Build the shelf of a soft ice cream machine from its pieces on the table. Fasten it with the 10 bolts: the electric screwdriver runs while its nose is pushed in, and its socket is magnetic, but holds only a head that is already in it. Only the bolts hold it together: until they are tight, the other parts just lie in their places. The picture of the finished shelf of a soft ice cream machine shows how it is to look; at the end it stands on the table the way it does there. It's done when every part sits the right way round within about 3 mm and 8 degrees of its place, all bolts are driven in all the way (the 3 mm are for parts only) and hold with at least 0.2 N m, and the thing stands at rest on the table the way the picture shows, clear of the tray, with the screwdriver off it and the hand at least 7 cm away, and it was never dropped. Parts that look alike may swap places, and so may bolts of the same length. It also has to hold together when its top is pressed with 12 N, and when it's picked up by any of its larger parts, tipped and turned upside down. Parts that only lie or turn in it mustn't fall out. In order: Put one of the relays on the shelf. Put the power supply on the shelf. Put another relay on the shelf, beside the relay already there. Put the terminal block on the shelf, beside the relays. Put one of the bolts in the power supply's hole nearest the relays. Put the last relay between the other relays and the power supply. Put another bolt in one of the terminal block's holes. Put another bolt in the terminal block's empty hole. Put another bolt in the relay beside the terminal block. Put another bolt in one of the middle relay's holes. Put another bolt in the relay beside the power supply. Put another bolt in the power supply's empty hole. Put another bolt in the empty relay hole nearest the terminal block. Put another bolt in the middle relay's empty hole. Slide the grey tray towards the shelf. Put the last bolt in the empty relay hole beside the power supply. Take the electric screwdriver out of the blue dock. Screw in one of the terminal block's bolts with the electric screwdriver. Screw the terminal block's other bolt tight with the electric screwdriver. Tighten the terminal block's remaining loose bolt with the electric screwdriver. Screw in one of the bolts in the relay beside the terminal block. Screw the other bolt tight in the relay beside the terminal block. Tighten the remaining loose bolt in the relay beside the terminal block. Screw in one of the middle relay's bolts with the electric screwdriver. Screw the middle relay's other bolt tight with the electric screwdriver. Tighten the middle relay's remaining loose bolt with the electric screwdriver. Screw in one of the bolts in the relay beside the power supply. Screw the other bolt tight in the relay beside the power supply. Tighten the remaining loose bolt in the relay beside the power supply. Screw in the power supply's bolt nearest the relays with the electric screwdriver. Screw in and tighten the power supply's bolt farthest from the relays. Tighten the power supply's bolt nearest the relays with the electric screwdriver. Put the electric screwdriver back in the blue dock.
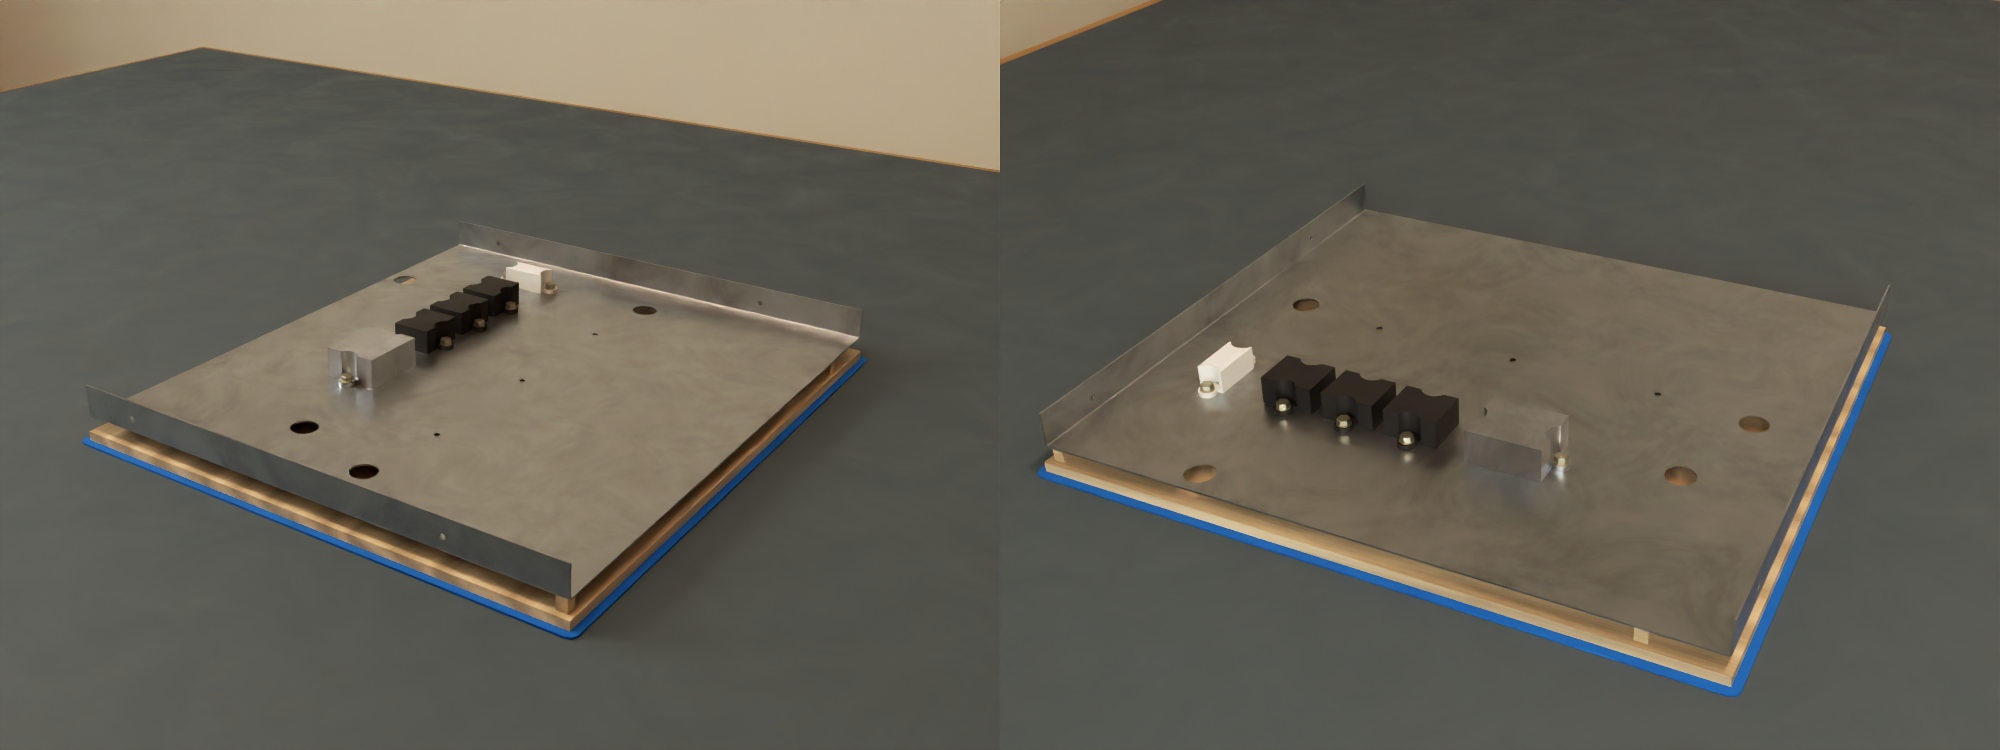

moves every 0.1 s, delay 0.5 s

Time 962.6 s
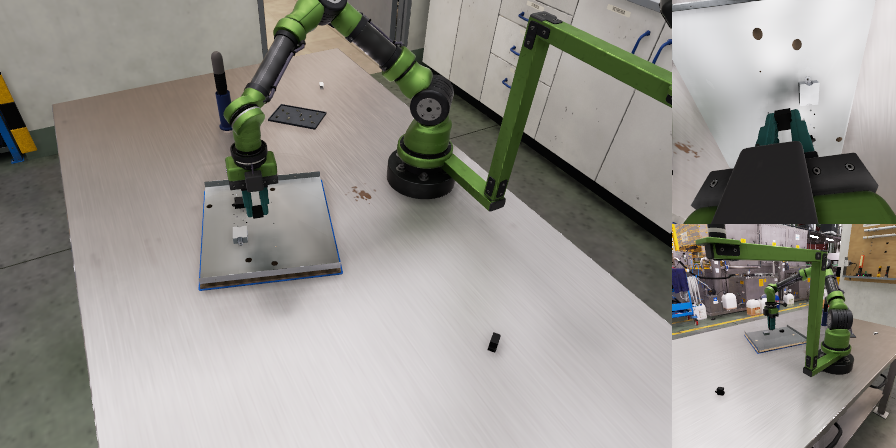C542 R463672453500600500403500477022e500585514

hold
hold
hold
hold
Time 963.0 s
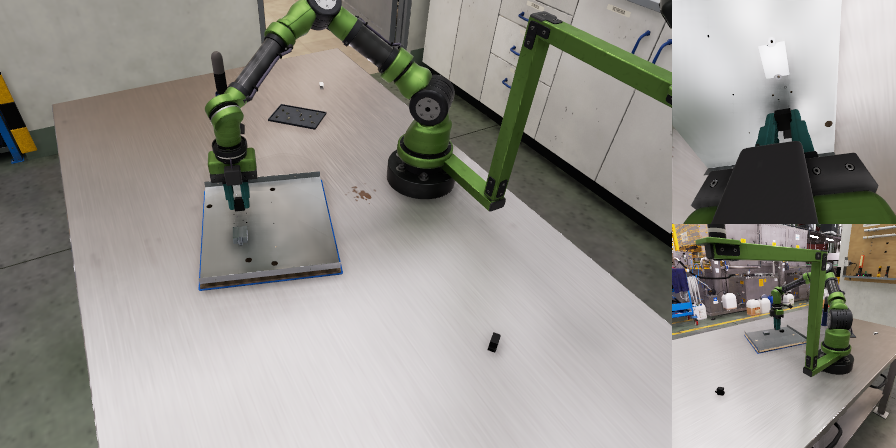C542 R453678463500600500401500484022e498590519

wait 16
R500501500
R500504500
R501507500
R501508500
R500507501
R500506501
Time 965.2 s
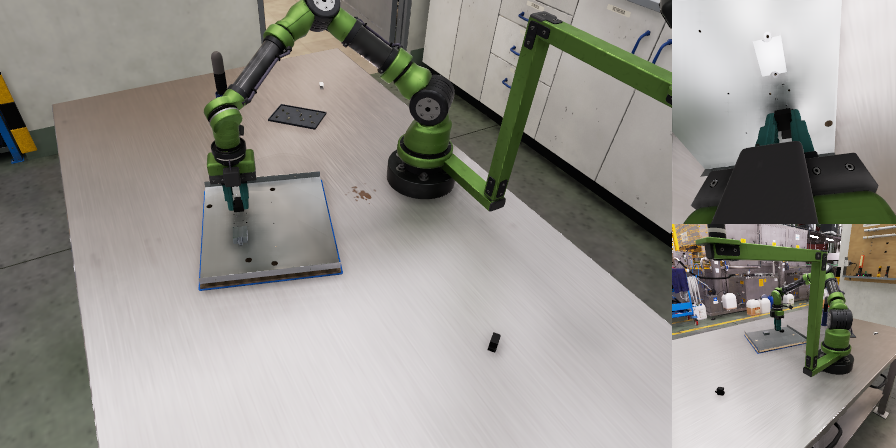C542 R452679464500600501401500485022e498590518

R500505500e497505503
hold
hold
hold
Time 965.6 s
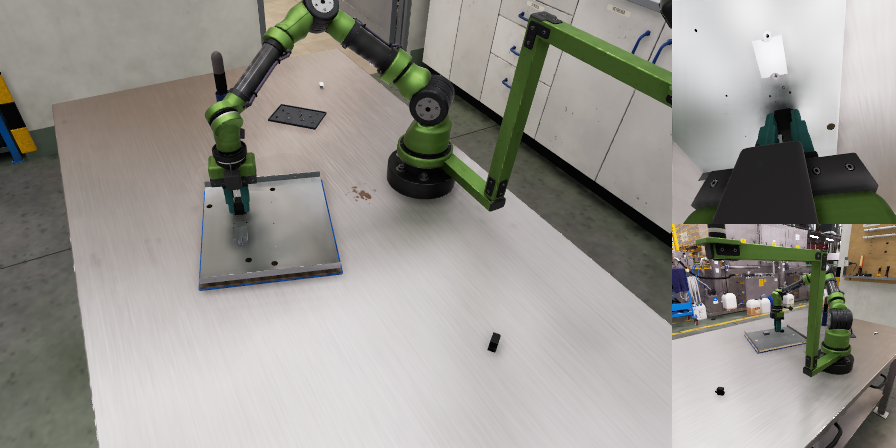C542 R452681464500600501401500485022e497591518

hold
hold
hold
hold
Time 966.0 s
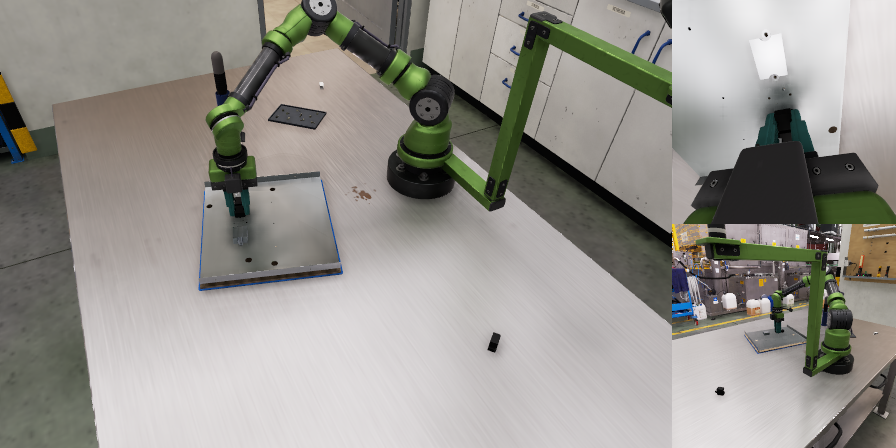C542 R452683464500600501401500485022e496593519

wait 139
R500501500500500500514
R500501500500500500508
hold
hold
R500498500
R500491500
R500484504500503500500
R504482517500510500500
R507482530500517500500
